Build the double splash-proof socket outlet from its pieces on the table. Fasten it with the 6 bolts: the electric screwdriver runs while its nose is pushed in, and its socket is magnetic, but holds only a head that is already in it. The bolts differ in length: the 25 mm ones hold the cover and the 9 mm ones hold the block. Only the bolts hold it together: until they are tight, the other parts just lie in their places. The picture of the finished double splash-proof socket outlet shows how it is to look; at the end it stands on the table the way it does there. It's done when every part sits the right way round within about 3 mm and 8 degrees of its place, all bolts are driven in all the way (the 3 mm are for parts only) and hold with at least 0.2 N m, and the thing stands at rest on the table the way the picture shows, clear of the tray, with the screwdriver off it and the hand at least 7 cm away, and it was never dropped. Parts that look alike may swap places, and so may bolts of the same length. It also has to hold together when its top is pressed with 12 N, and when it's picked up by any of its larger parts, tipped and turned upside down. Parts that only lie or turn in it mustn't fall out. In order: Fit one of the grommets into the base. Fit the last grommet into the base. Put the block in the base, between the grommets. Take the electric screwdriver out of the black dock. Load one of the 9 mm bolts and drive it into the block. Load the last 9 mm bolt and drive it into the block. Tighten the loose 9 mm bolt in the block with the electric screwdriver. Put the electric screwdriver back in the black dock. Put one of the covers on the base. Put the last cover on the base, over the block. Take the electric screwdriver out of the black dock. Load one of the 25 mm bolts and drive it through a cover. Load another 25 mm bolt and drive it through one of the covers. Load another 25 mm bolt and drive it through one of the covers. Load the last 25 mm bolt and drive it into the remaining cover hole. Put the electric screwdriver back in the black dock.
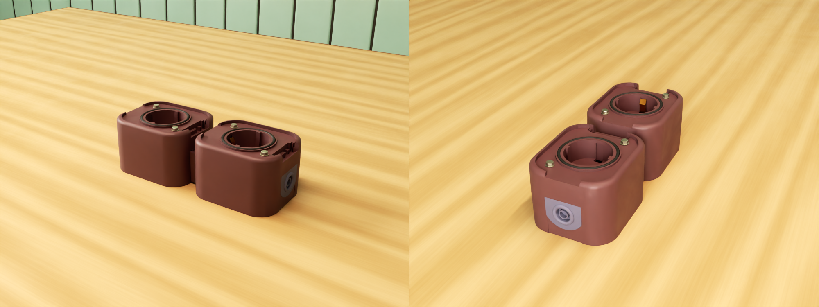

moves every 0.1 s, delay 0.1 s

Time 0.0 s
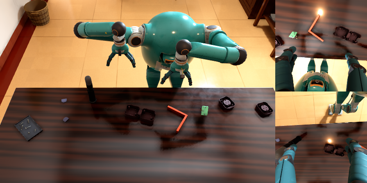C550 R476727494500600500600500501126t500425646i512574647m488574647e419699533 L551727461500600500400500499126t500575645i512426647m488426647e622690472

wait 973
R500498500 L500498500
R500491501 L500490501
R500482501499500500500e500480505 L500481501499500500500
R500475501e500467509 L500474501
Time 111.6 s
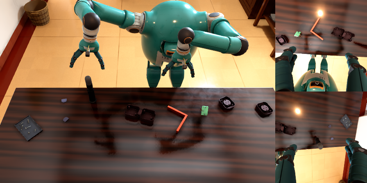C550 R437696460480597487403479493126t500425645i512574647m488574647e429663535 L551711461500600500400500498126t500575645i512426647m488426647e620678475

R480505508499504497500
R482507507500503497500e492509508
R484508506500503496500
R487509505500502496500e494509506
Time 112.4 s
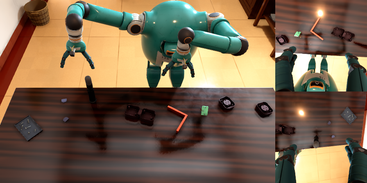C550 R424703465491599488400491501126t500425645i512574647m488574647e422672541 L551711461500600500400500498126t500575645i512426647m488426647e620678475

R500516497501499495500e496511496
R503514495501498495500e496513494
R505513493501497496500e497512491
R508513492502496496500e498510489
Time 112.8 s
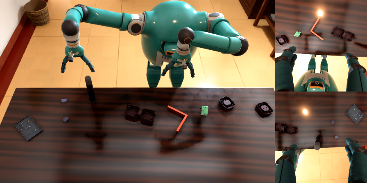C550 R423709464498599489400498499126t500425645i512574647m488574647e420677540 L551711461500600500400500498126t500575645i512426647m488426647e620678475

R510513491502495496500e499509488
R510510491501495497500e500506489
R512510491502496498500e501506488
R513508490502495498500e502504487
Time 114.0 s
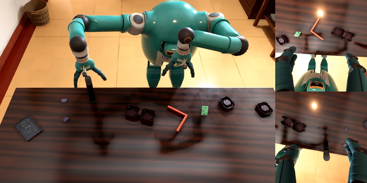C550 R439718452507600498403506478126t500425645i512574647m488574647e423681524 L551711461500600500400500498126t500575645i512426647m488426647e620677476

R511499494501496501500
R510497494501497502500e505494492
R508497495501497502500
R507497496500497501500e505492495
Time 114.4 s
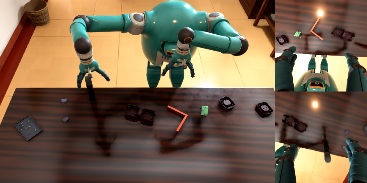C550 R444717450505600499404504472126t500425645i512574647m488574647e425679520 L551711461500600500400500498126t500575645i512426647m488426647e620677476

R506499497500497501500
R506495497500497502500
R505495498500498502500e504493496
R504498498500498501500
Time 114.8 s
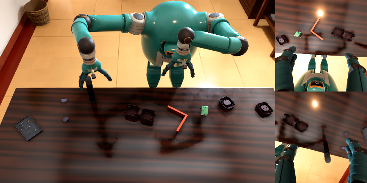C550 R447715448503600499406502467126t500425645i512574647m488574647e426677518 L551711461500600500400500498126t500575645i512426647m488426647e620678475

R504498498500498501500
R503499498
R502498499e502496499
hold
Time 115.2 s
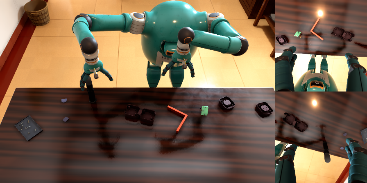C550 R448715447501600500406501465126t500425645i512574647m488574647e428675517 L551711461500600500400500498126t500575645i512426647m488426647e620678475

hold
R500500500
hold
hold
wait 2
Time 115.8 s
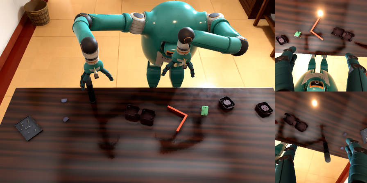C550 R449714447501600500406501465126t500425645i512574647m488574647e428674517 L551711461500600500400500498126t500575645i512426647m488426647e620678475

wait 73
B498498500
B491493500
B482485500
B474478500
B468473500
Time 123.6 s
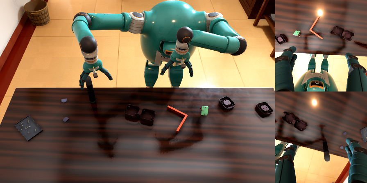C550 R446714450501600500406501465126t500425645i512574647m488574647e425674520 L549711464499600500400499498126t500575645i512426647m488426647e617678479

B463470500
B461468499
B461467499
B463469500
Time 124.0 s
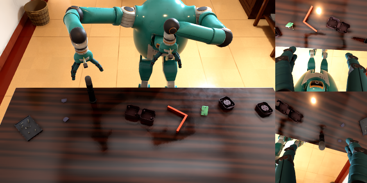C550 R432714466501600500406501465126t500425645i512574647m488574647e412674536 L535711480499600500400499499126t500575645i512426647m488426647e603678494

B467472500
B472477500
B480483500
B488490500
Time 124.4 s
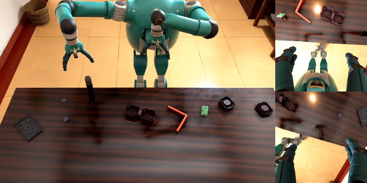C550 R419714482501600500406501465126t500425645i512574647m488574647e399674551 L521711495500600500400500499126t500575645i512426647m488426647e591678509

hold
hold
hold
hold
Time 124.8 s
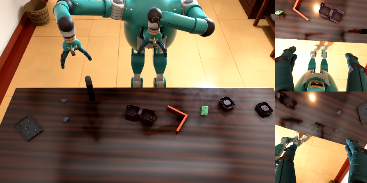C550 R417714484501600500406501465126t500425645i512574647m488574647e396674554 L519711498500600500400500499126t500575645i512426647m488426647e588678512

hold
hold
hold
hold
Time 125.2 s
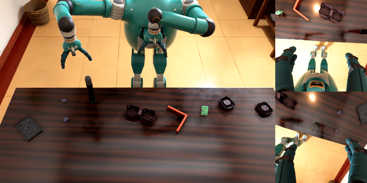C550 R417714484501600500406501465126t500425645i512574647m488574647e397674554 L519711498500600500400500499126t500575645i512426647m488426647e588678512

hold
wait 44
R500500500500501500500t500501500i500499500m500499500
R499499500500504500500t500508503i500494502m500494502
R498499500501509500500t500514504i500490503m500490503
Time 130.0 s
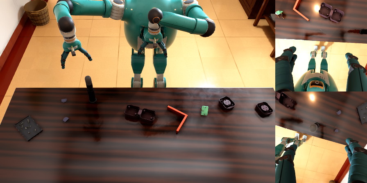C550 R417714484501600500406501467126t500426646i512573647m488573647e396674554 L519711498500600500400500499126t500575645i512426647m488426647e588678512

R496499499501515500500t500520505i500485504m500485504
R493502498501519501500t500514503i500489503m500489503
R490508498501521501500t500512502i500490502m500489502
R487514498501522501500t500504500i500496500m500496500
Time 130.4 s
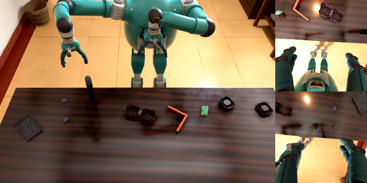C550 R415715484500600501401500490098t500444651i512560651m488560651e397675553 L519711498500600500400500499126t500575645i512426647m488426647e588678512

R484520497501523501500t500507499i500494500m500494500
R482526497501523501500t500502498i500497499m500498499
R480532496501522501500t500508498i500493499m500493499
R478535495501522501500t500504498i500495498m500495498
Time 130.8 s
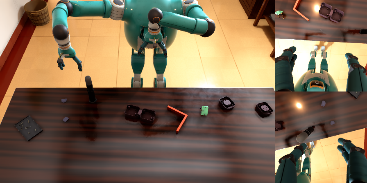C550 R408724483500600503403499524085t500451650i512553651m488553651e396677554 L519711498500600500400500499126t500575645i512426647m488426647e588678512

R477537495501523501500t500509497i500491498m500491498
R476538495501523502500i500494498m500494498
R477539495501522502500t500511497i500490498m500490498
R479539495501521502500t500513496i500487497m500487497e502509493
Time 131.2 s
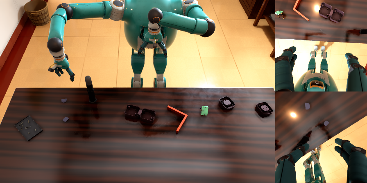C550 R397741480499600505417496556067t500460647i512544648m488544648e395682552 L519711498500600500400500499126t500575645i512426647m488426647e588678512

R480541496501522502500t500518495i500482496m500482496
R480542496500523502500t500519495i500481496m500481496
R481544496500523502500t500516496i500483497m500483497
R483541496501524503500t500513497i500487498m500487498
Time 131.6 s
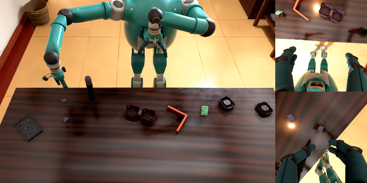C550 R388759479499600507441494580027t500480642i512524644m488524644e396687548 L519711498500600500400500499126t500575645i512426647m488426647e588678512

R487541497501526503500t500509499i500489499m500489499
R492536497500523503500t500508499i500491499m500491499
R495525499500517502500t500506499i500493499m500493499
R498514500500510501500t500488506i500508504m500508504
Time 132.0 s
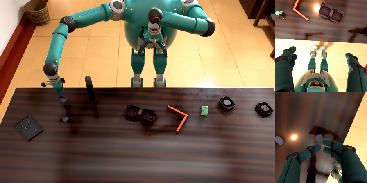C550 R383776477498600509473491596003t500492640i512512643m488512643e398696543 L519711498500600500400500499126t500575645i512426647m488426647e588678512

hold
R500501500
hold
Ri500501500m500501500
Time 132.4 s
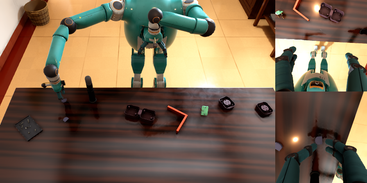C550 R383778477498600509479490597023t500480645i512520647m488520647e399698542 L519711498500600500400500499126t500575645i512426647m488426647e588678512

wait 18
R500503500
R501509501
R501514501
R501517502
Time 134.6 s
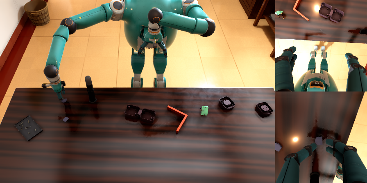C550 R383780478498600509478491597024t500479646i512520646m488520646e399698542 L519711498500600500400500499126t500575645i512426647m488426647e588678512

R500515502
R501510501e501501497
R501507500
R501504500
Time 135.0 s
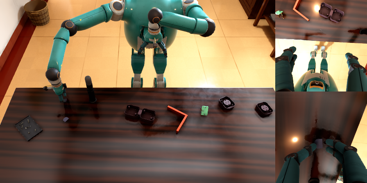C550 R383786478498600509478490597024t500479646i512520646m488520646e399701541 L519711498500600500400500499126t500575645i512426647m488426647e588678512

R500502500
R500504500
R500504500
R500504499
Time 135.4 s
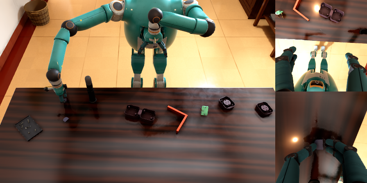C550 R384787478498600509478491597023t500480645i512520646m488520646e400701540 L519711498500600500400500499126t500575645i512426647m488426647e588678512

R500505499
R500505499t500497501
R500505499
R500505499
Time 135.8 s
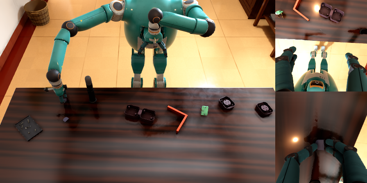C550 R384788477498600509479491597021t500482644i512520646m488520646e400702540 L520711498500600500400500499126t500575645i512426647m488426647e588678512

R500504499t500497501i500499500m500499500
R500504499t500496502
R500503498t500498501
R500503498t500502500i500497499m500497499
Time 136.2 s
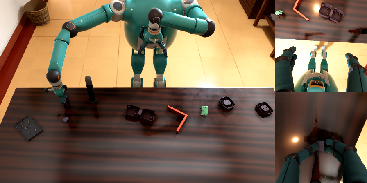C550 R384788477498600509479491597020t500483644i512520646m488520646e401702539 L519711498500600500400500499126t500575645i512426647m488426647e588678512

Rt500503500i500495499m500495499
R500502499t500502500i500497499m500497499
R500501499i500497499m500497499
Rt500501501
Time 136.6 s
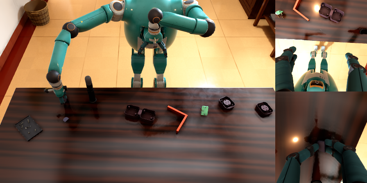C550 R384788476498600509478491597013t500486643i512516646m488516646e401703538 L519711498500600500400500499126t500575645i512426647m488426647e588678512

R500501500t500501500i500498500m500498500
hold
R500501500t500501500i500498500m500498500
hold
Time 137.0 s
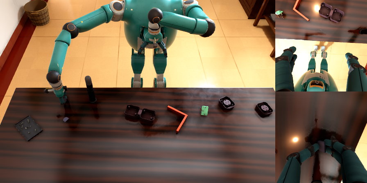C550 R384788475498600509478491597011t500487644i512515645m488515645e402703538 L519711498500600500400500499126t500575645i512426647m488426647e588678512

Rt500501500
Rm500498500
R499501500t500502500i500499500
hold
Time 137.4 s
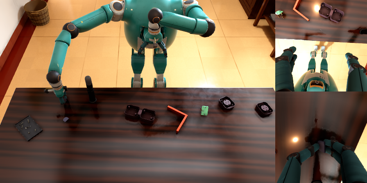C550 R384788475498600509478491597010t500487644i512514645m488514645e402703538 L519711498500600500400500499126t500575645i512426647m488426647e588678512

Ri500498500
Rm500498500
Rt500502500
R500500500
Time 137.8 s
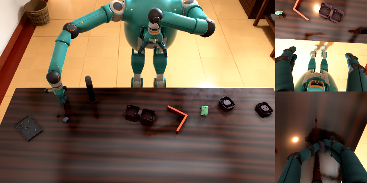C550 R384788475498600509478491597008t500488644i512513645m488513646e402703538 L519711498500600500400500499126t500575645i512426647m488426647e588678512

R500499500t500502500i500498500
R500497501t500503499m500498499
R500496501t500503499i500497499m500498499
R501495500m500498499
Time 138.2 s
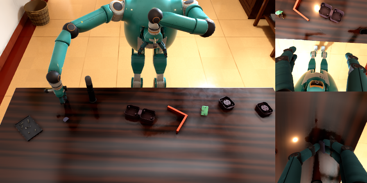C550 R384788476498600509478490597005t500489644i512512646m488512646e402703538 L519711498500600500400500499126t500575645i512426647m488426647e588678512

R501495499t500500501i500499500m500499500
R501495499t500499501i500501501m500500501
Rt500498501m500501501
hold
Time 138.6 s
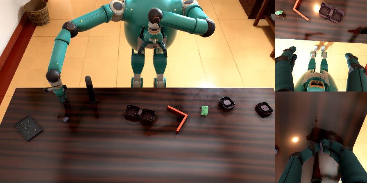C550 R384785475498600509478490597004t500490644i512511646m488511645e401701539 L519711498500600500400500499126t500575645i512426647m488426647e588678512

R500500500t500501500i500499500m500499500
Rt500504499i500497499m500497499
Rt500506498i500496499m500496499
Ri500496498m500496498
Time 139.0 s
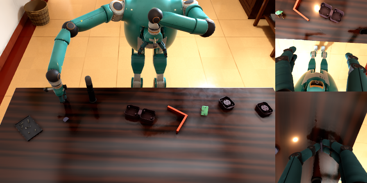C550 R384785475498600509478491597003t500490644i512511646m488511646e401701539 L519711498500600500400500499126t500575645i512426647m488426647e588678512

Ri500496499m500496499
hold
hold
Rt500504499
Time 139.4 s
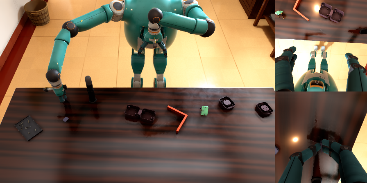C550 R384785475498600509478491597001t500491644i512509646m488509646e401701539 L519711498500600500400500499126t500575645i512426647m488426647e588678512

hold
Rm500496499
Rt500505498i500496499
hold
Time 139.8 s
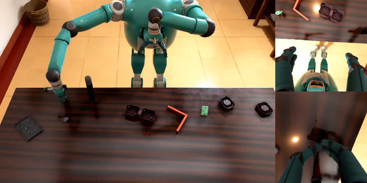C550 R384785475498600509478491597001t500491644i512509646m488509646e401701539 L519711498500600500400500499126t500575645i512426647m488426647e588678512

hold
Rm500495498
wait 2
Ri500495498
hold
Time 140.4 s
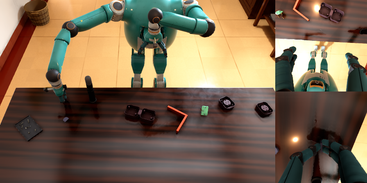C550 R384785475498600509478491597000t500491644i512509646m488509646e401701539 L519711498500600500400500499126t500575645i512426647m488426647e588678512

hold
Rt500506498
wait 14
R500498500
R500495500
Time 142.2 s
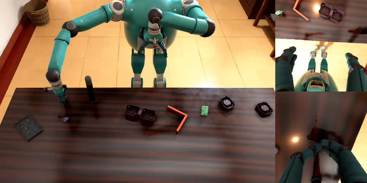C550 R384785475498600509478491597000t500492645i512509646m488509646e401701539 L519711498500600500400500499126t500575645i512426647m488426647e588678512

R501484500
R502471500
R503459499
R504453498
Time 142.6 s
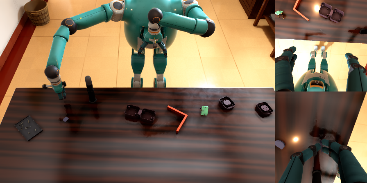C550 R385776475498600509478491597000t500492645i512509646m488509646e400697540 L519711498500600500400500499126t500575645i512426647m488426647e588678512

R507451498500498500500
R510452498500496500500
R514453497500494500500i500496498
R518454496500493499500
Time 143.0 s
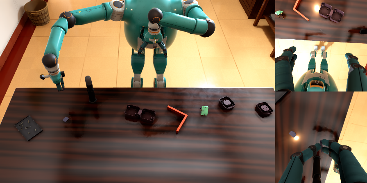C550 R388754474497600508474491596000t500492645i512509646m488509646e399689543 L519711498500600500400500499126t500575645i512426647m488426647e588678512

R523455496500491499500
R527457496500490499500
R532460495500490500500e509483495
R535464494500490500500
